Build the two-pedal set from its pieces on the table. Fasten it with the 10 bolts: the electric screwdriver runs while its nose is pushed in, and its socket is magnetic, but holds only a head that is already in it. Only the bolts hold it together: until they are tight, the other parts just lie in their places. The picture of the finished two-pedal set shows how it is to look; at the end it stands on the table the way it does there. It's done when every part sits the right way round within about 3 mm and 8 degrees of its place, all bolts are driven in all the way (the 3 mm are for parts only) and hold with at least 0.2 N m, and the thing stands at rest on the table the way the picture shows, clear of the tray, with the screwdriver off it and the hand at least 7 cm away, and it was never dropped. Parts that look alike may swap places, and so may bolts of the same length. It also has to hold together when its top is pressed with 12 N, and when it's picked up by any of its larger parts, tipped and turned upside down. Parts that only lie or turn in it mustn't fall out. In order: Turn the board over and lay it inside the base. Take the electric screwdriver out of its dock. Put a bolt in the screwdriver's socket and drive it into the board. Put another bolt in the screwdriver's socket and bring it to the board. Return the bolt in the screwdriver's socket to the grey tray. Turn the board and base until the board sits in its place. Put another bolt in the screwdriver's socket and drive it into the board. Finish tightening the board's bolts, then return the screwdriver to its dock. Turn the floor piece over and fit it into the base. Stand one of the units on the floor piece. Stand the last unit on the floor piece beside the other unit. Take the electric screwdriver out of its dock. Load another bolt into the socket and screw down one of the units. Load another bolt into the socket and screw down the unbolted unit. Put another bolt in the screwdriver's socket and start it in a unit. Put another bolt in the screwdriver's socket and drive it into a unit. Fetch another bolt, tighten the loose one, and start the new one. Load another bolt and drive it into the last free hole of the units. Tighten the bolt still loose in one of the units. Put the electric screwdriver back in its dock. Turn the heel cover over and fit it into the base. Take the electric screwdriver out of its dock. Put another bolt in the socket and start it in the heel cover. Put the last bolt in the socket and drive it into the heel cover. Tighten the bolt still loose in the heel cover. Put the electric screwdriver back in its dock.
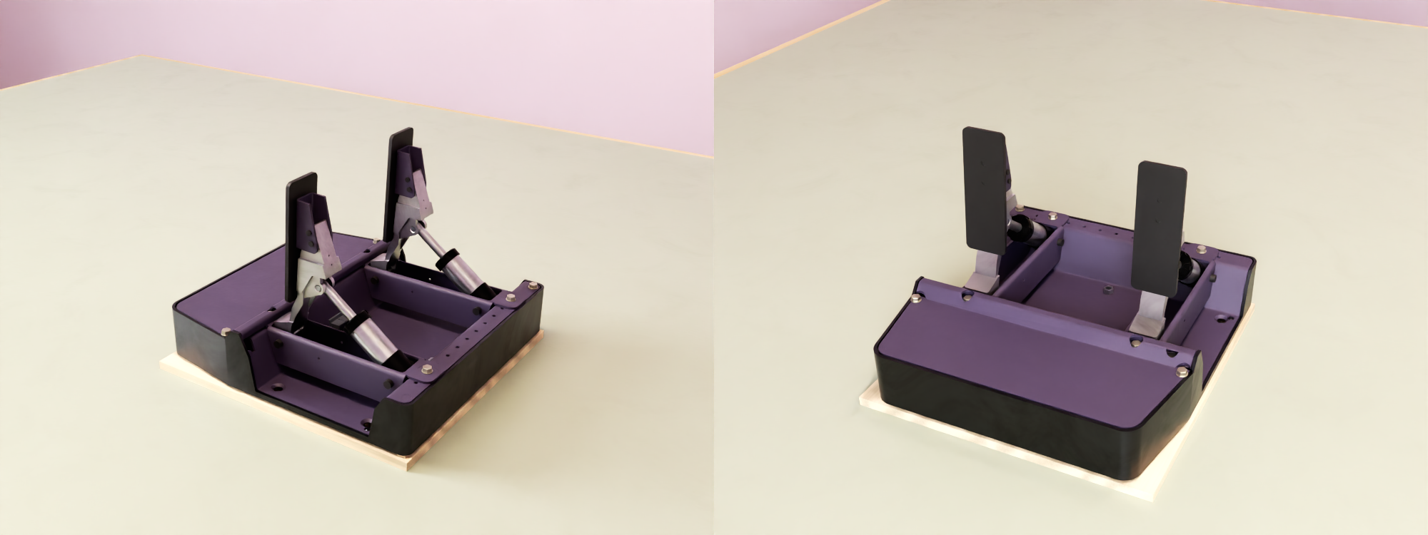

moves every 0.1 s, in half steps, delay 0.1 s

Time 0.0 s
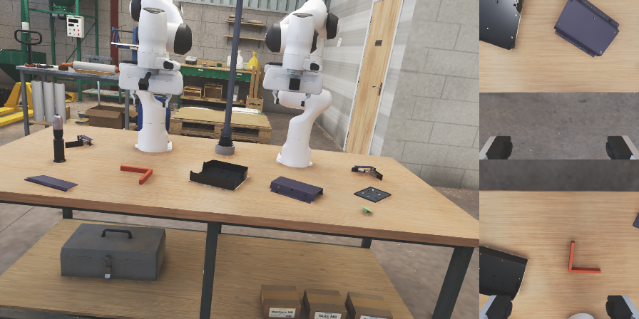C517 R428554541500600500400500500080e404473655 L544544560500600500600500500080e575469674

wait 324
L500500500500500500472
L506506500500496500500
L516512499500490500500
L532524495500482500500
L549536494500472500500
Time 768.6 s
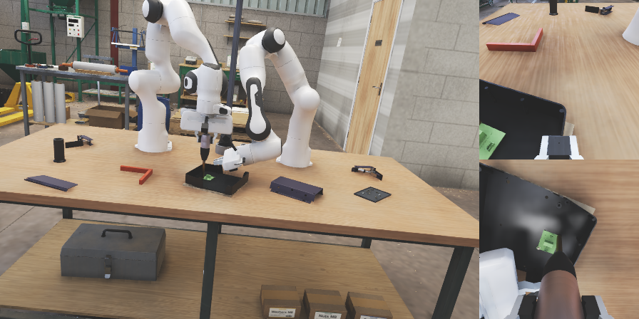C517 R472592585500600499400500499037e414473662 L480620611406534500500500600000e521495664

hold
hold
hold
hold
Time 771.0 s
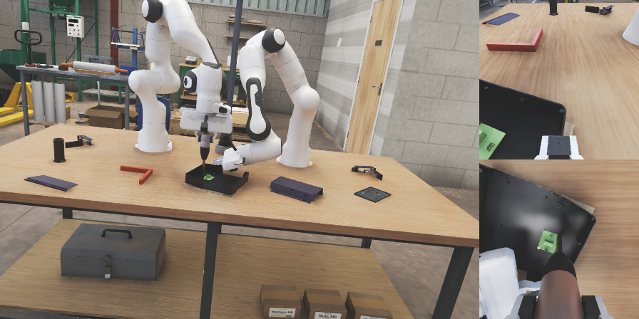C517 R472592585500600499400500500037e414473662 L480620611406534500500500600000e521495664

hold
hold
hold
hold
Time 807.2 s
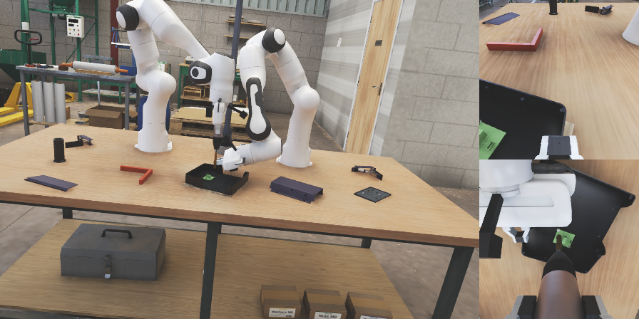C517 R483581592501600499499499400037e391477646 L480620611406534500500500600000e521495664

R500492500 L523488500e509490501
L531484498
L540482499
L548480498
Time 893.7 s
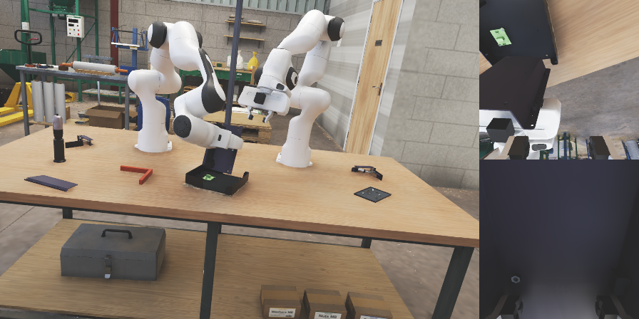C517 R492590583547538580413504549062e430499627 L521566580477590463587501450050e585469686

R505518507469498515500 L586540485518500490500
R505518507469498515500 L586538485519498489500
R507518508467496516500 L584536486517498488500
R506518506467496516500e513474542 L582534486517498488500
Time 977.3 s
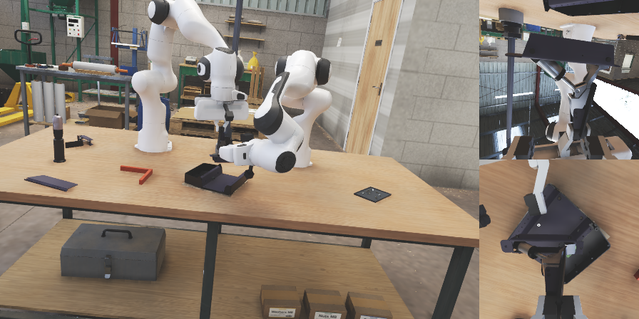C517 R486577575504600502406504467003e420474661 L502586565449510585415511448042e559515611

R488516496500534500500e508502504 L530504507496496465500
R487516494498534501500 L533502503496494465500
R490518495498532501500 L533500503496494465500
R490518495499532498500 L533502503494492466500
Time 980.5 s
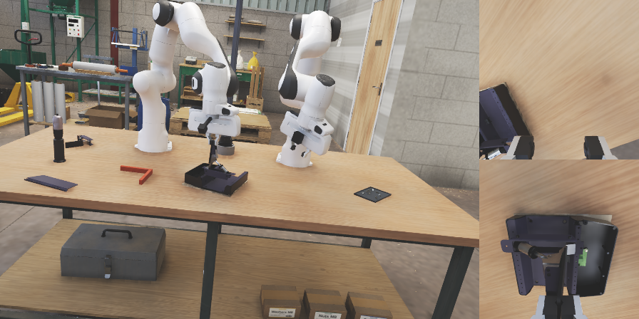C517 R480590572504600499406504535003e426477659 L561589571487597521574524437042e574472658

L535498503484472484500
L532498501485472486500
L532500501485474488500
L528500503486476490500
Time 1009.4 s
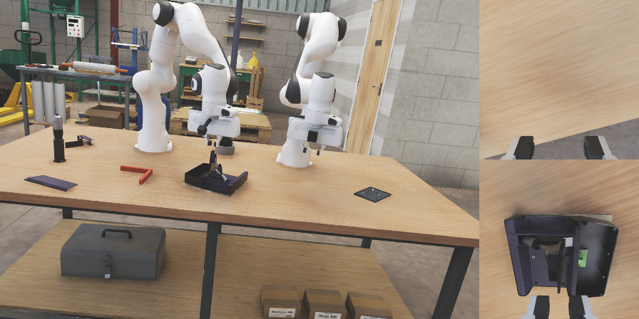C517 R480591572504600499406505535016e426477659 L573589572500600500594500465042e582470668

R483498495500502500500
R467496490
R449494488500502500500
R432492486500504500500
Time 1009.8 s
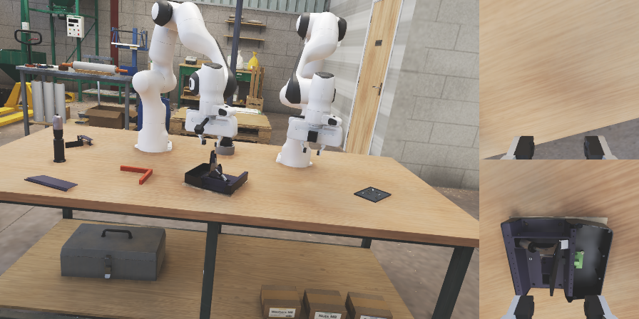C517 R477591572504600499407504536042e425477659 L573589572500600500594500465042e582470668

R421492487501504502500
R413490488501506502500
R414490490502506499500
R413492492502504499500
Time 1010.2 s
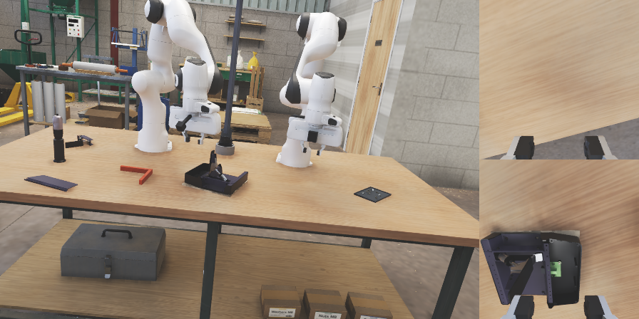C517 R460589569504600499408504538042e417474659 L573589572500600500594500465042e582470668

R414492496501504502500
R413494501501506502500
R410496504
R412498507500504500500
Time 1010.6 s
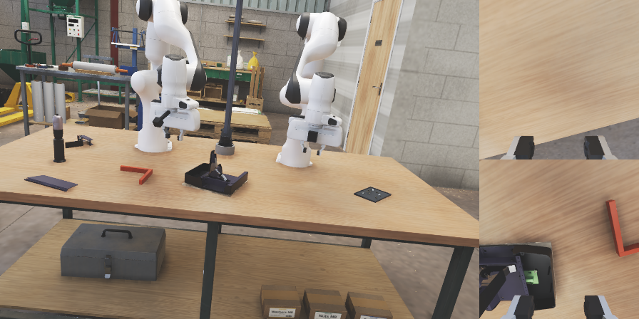C517 R441587567504600499409504542042e408472661 L573589572500600499594500465042e582470668

R412500509500506500500
R414502515501506502500
R414504519501504502500
R416504521501504502500e453498523
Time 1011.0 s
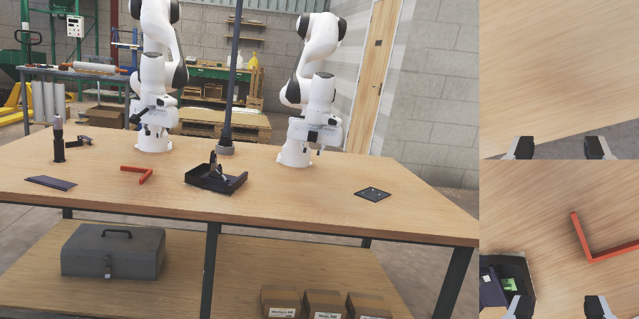C517 R422587570504600499411504545042e399470665 L573589572500600500594500465042e582470668

R414502521503506501500
R415502523502506499500
R414500528500504500500
R415502530501504502500
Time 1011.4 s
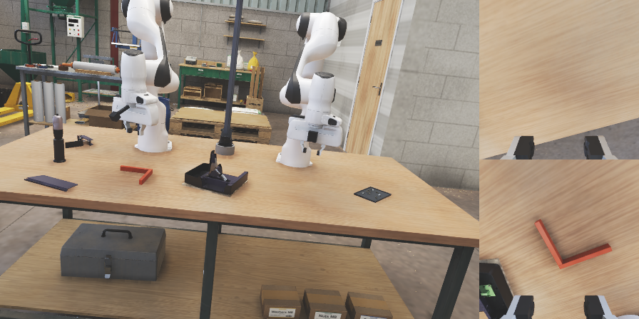C517 R404588574504600500412503548042e389470670 L573589572500600500594500465042e582470668

R418504531501506502500
R419506535501506502500
R421508540501506502500 L500500500
R424508543
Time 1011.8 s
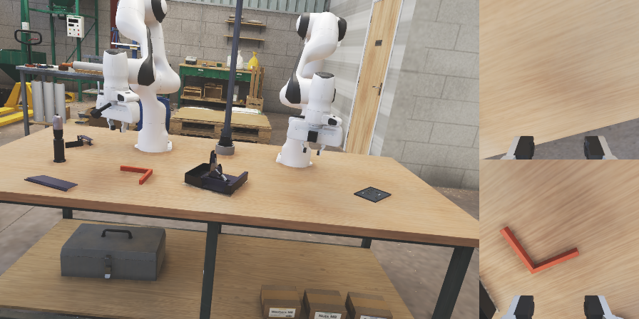C517 R386589581503600500414503551042e382470678 L573589572500600500594500465042e582470668

R427508545502504499500e472508541
R427508546502506499500
R429508550501506502500
R429508552501504502500
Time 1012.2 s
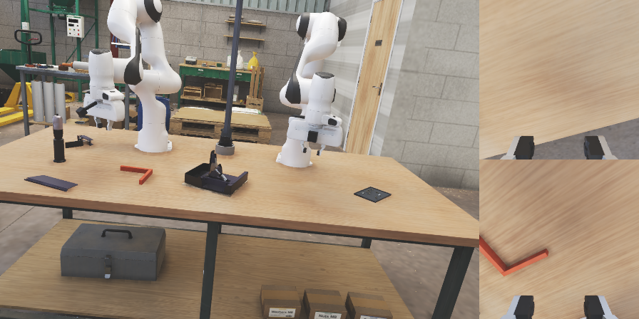C517 R370590590503600500416503554042e376472686 L573589572500600500594500465042e582470668

R429508552501504502500
R431510552501506502500
R434514555501506502500e495508534
R438514558503506501500
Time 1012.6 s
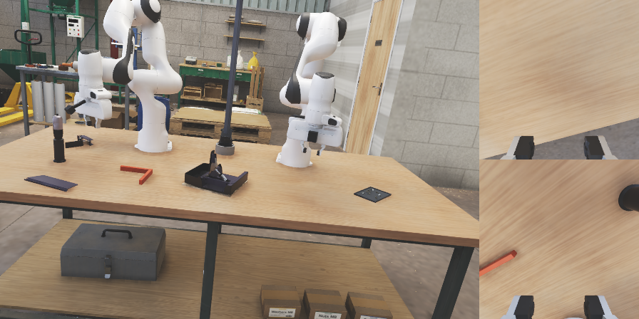C517 R355592601503600500417502556042e375473695 L573589572500600500594500465042e582470668

R438514560
R437514562500504500500
R438514564500506500500
R440514565501506502500
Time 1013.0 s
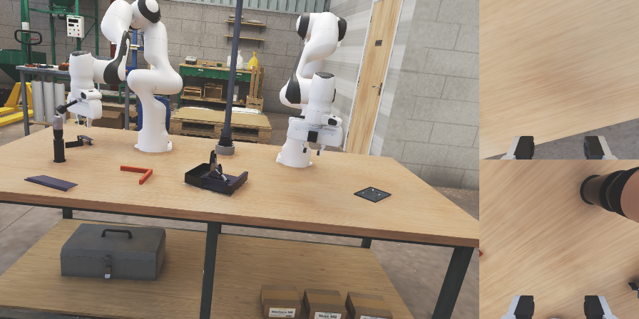C517 R341595614503600501419502559042e374475702 L573589572500600500594500465042e582470668

R443514567501506502500
R443514568501506502500e506506523
R446514570
R450514570503504501500
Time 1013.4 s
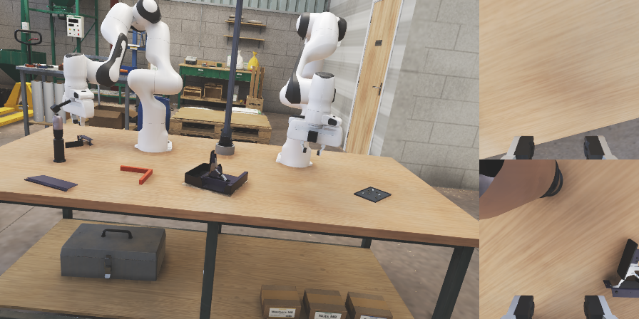C517 R329598628502600501422501562042e376476707 L573589572500600499594500465042e582470668

R453516571503506501500
R455518573501506502500
R456518575501506502500e501504510
R460518569
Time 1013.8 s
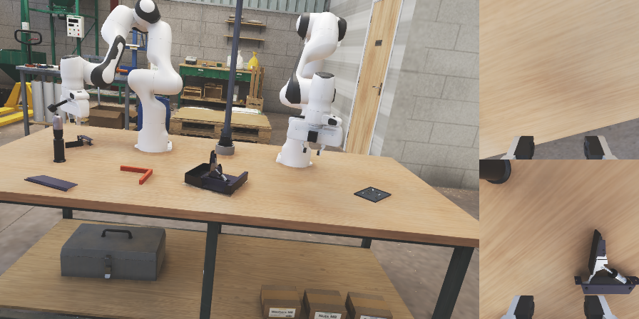C517 R319601642502600501423501564042e377476710 L573589572500600499594500465042e582470668

R467516562501504502500
R477512548501504502500
R487508534
R493504517
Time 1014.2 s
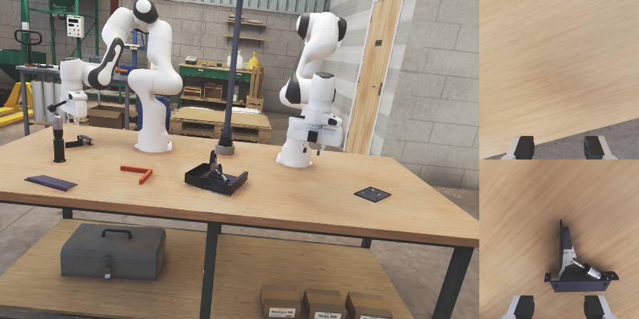C517 R311605657501600501426500567042e377477712 L573589572500600499594500465042e582470668

hold
R500500500
hold
hold
hold
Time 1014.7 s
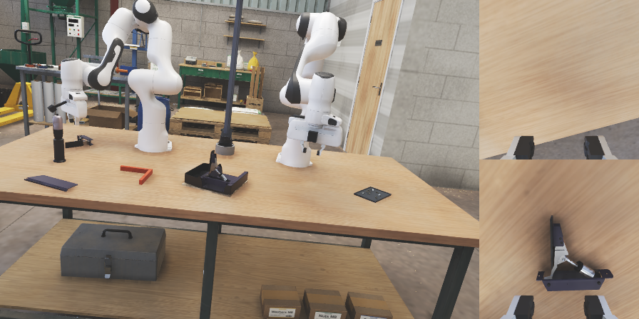C517 R310606659501600501426500567042e377477712 L573589572500600500594500465042e582470668

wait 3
Re499496490
Re504486463
Re507478442
R500500500e510478437
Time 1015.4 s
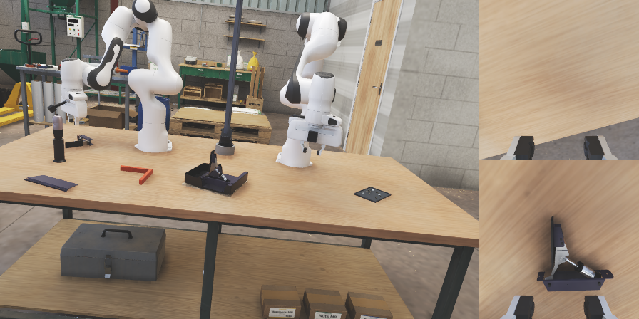C517 R310606659501600502426500567042e378476708 L573589572500600500594500465042e582470668

Re509482440
R500500500e509486446
Re509490452
hold
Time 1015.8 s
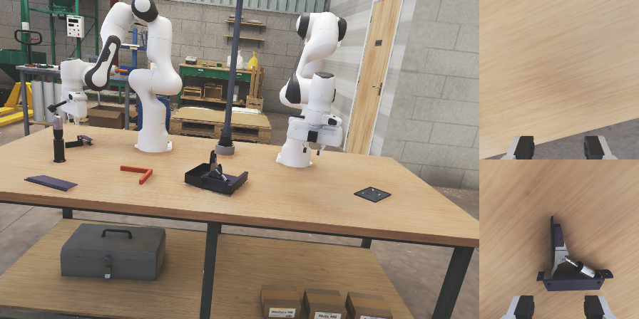C517 R310606659501600501426500567042e380472696 L573589572500600499594500465042e582470668

hold
hold
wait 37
R500502500
R500508500
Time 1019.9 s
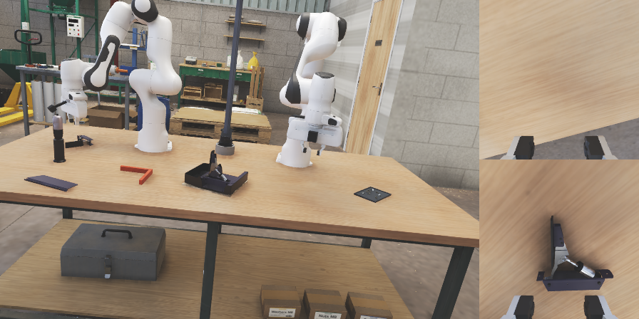C517 R310606659501600501426500567042e381471693 L573589572500600500594500465042e582470668

R501516502
R503524501
R501524502
R499522503e496504398
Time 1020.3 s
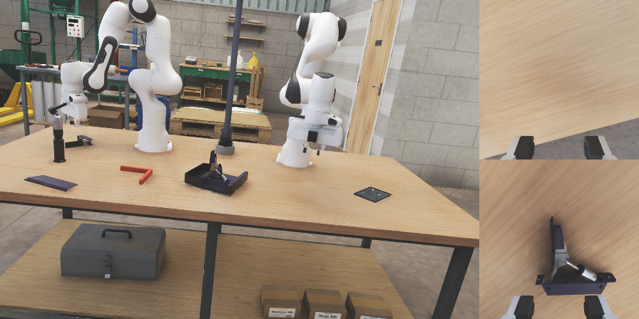C517 R310609659501600501426500567042e379471686 L573589572500600499594500465042e582470668

R499528503e497512381
R503542503502500499500
R504550505
R503554503502502499500
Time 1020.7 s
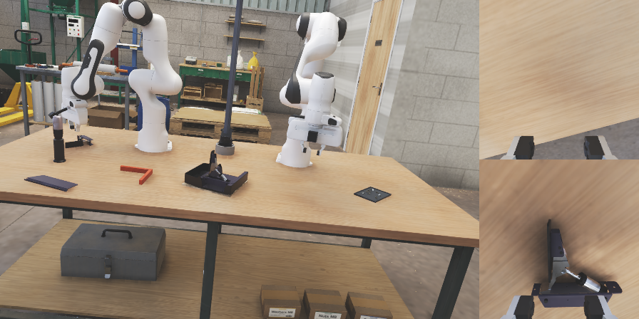C517 R310615660501600501426500567042e377473664 L573589572500600499594500465042e582470668

R503556503
R503552501
R501542502
R501528502
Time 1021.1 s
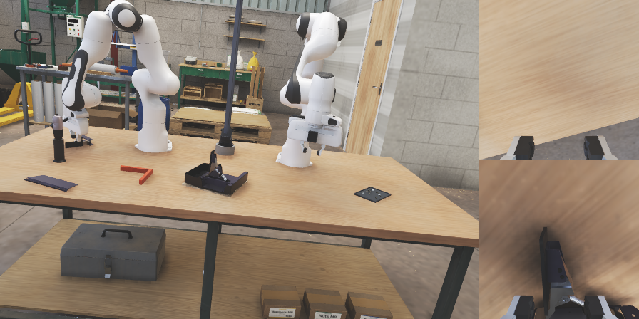C517 R311626661502600502426500567042e368481652 L573589572500600500594500465042e582470668

R501520502
R500512500
R500508500
R498504501
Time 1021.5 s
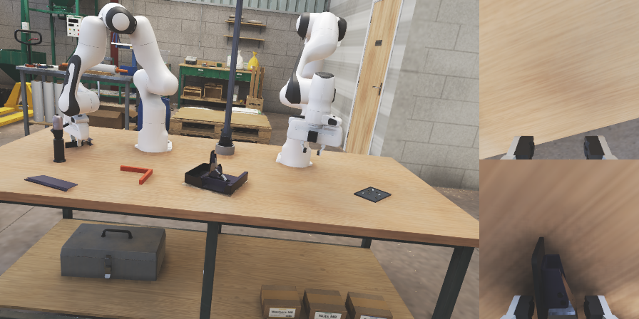C517 R311632661502600502426500567042e363484650 L573589572500600500594500465042e582470668

R500504500
hold
R501500502
hold
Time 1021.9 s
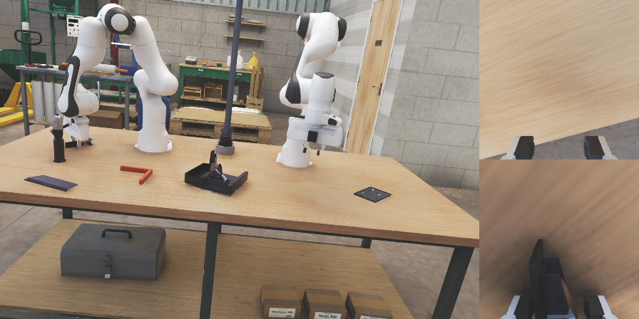C517 R311633661502600502426500567042e362485649 L573589572500600500594500465042e582470668

R500500500
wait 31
R500500500500500500460
R500500500500500500460
R500500500500500500460
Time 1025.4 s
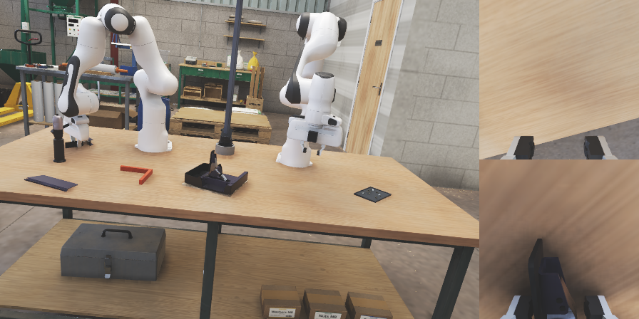C517 R311633661502600502426500567042e362485649 L573589572500600500594500465042e582470668

R500500500500500500466
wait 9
R500498500
R500490500
R498480501
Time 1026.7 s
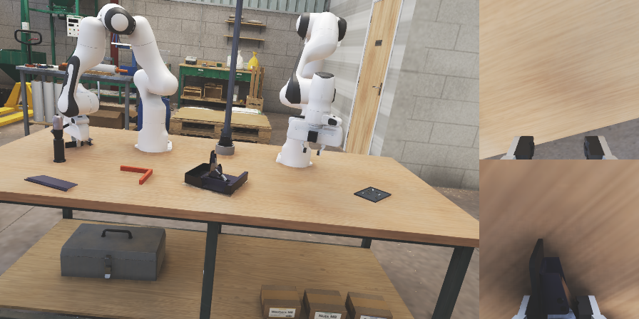C517 R311633661502600502426500567027e362485649 L573589572500600500594500465042e582470668

R497472499
R500466500
R500468500
R500476500
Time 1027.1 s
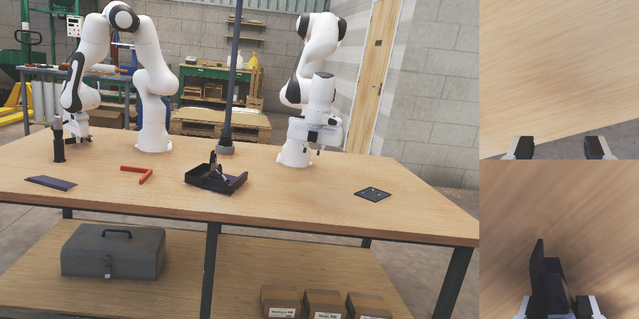C517 R311628661502600502426500567027e367481652 L573589572500600500594500465042e582470668

R502488499
R500494500
hold
hold
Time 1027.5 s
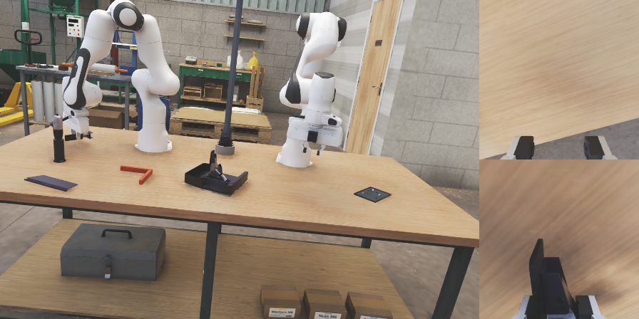C517 R311624661502600502426500567027e370479655 L573589572500600500594500465042e582470668

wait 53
L500500500500500500474
R500490500 L494494500
R501480497 L484488501500502500500
R504468492502498499500 L469478502500506500500
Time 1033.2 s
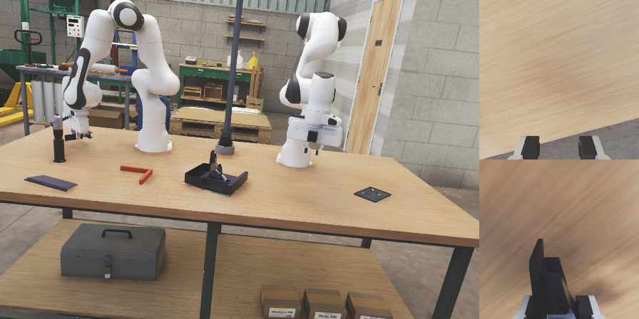C517 R311624661502600502426500567027e371478655 L573589572500600500594500465033e582470668

R508458487503494497500 L459472504500508500500
R509452484501494497500 L457468504500508500500
R510462486501492497500 L463474504500506500500
R511474488502492493500 L471478502500506500500
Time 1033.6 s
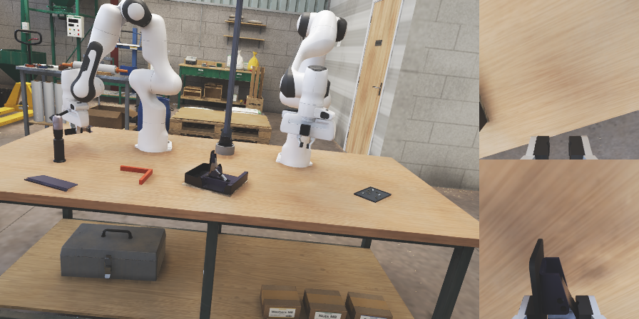C517 R312616659503600503425500566027e378473666 L566584573500600499592499461016e583469672

R509476489502492493500e499494602 L473480503500506500500
R507472491501492497500 L473480503500504500500
R503468490501492497500 L473480503500504500500
R509464484502488495500e520500557 L465474504500506500500e509500507
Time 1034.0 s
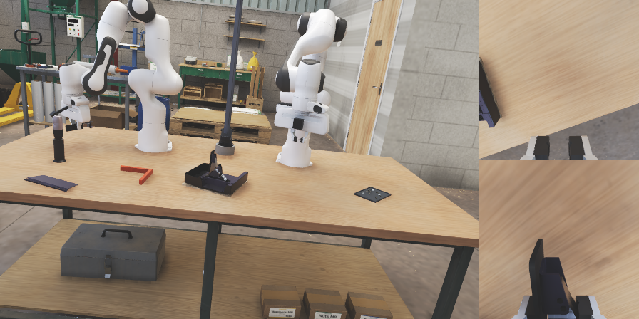C517 R314609656505600505421501561027e379471686 L559579573501600499590499457016e584469674

R519448470505478490500 L444456505500510500500
R530434460507470485500 L426444507499512498500
R537432453509468482500 L418440507499514498500
R542438449508466480500 L418444507500514500500
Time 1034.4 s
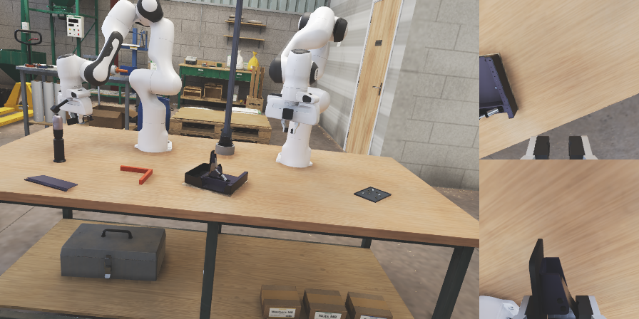C517 R318599650511599509413505549027e384472700 L547570574501600498588498452016e585469677

R544438449506466481500 L420444507500514500500
R545438446505468479500 L420444507500514500500
R547442446505468479500 L422444506500514500500
R550446442503468478500 L422444506500514500500
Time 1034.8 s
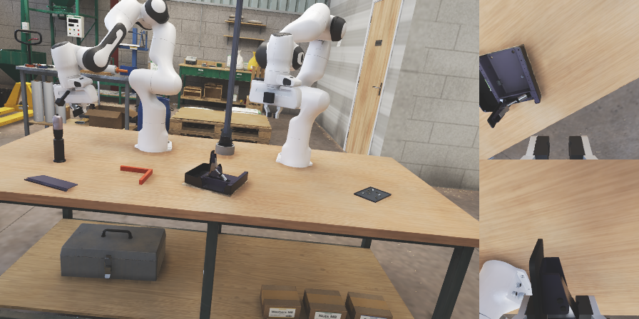C517 R326588642518597517405513529027e386473707 L532559576502600498583498444016e583469677

R552450442502468476500 L424444505499514498500
R552452444502470476500 L423446504499514498500
R555454445502470476500 L423444504500514500500
R557454444500470477500 L422444506500514500500
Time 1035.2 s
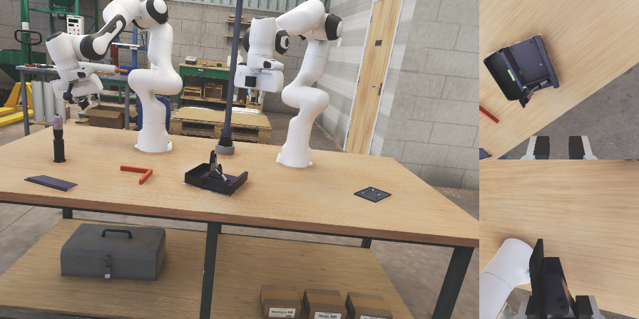C517 R336576630528593525404527507027e383473704 L515547577502600497576497436016e579469675

R561456443500470475500e483496468 L422442508500514500500
R564458446500470475500 L427446509499514498500
R566460447499472473500 L432450507499512498500
R569462448497472473500 L444458505500510500500
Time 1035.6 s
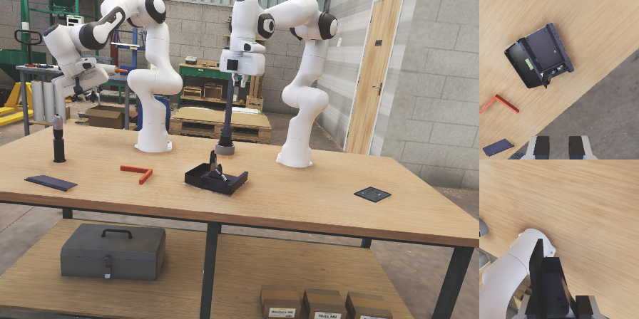C517 R350566618538586533412545484027e380472698 L497533578502600497568496427016e572469672

R569462448497472473500 L461470503500506500500
R571464450497474473500 L477482502500504500500
R574468451495474472500 L488494502
R577472454494476470500 L497498499
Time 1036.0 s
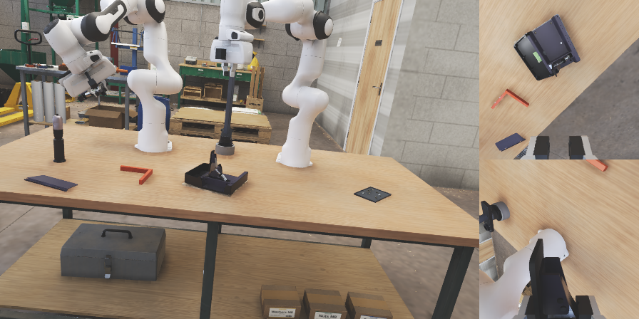C517 R365558607546579540427559467027e380471689 L488526579503600496564495423016e568470669

R576472457494476470500
R574474457495476472500
R577476459492478471500
R582480461494478470500
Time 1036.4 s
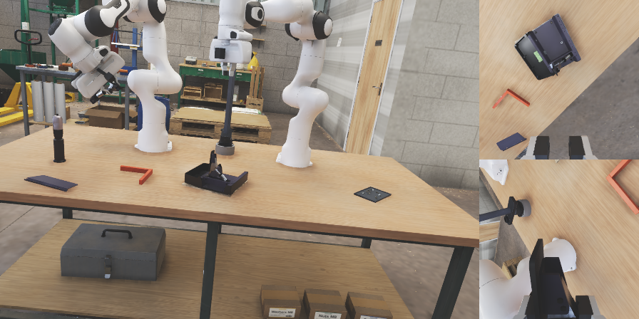C517 R381552598553571546448571452027e383470680 L488526579503600496564495423016e567470669

R580482464492480471500
R583484465491480469500 L500500500
R580484464491482469500
R583488465491482469500
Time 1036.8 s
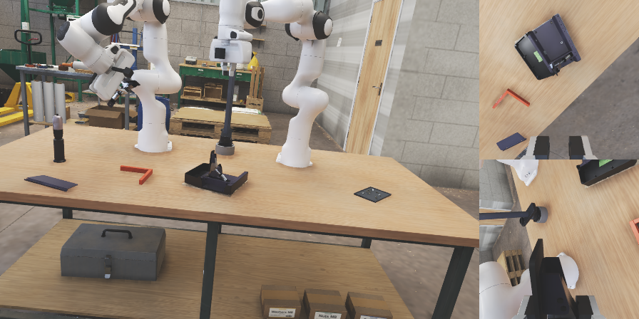C517 R398548591560561551473576441027e388470670 L488526579503600496564496423016e568470669

R582490467489484468500
R583492471489484468500
R586494472489486470500
R588498474489486468500
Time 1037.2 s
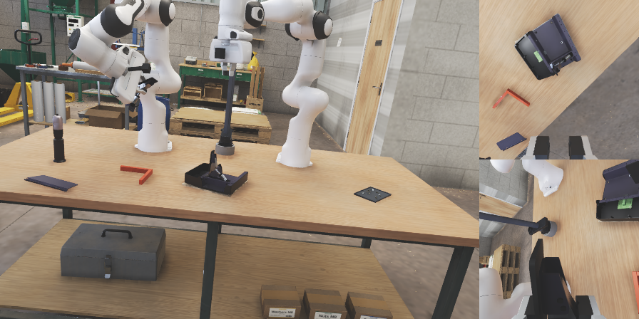C517 R416545584566551556499574433027e396472661 L488526579503600496564496423016e568470669

R589500475489486468500
R590502479489488468500
R589504482488490466500
R588508484488490466500e540516469
